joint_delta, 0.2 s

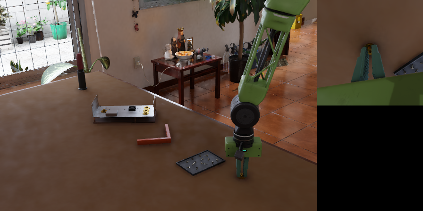R joints -10 48 116 0 15 84, 762 122 1, 0 0 -100, 96 26 0, 9. Torso joints 632. Base. Camera 623 1214 725, 33 -86 -39, -94 -34 -4

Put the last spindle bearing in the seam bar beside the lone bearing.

R500495501500505500491 B500500500
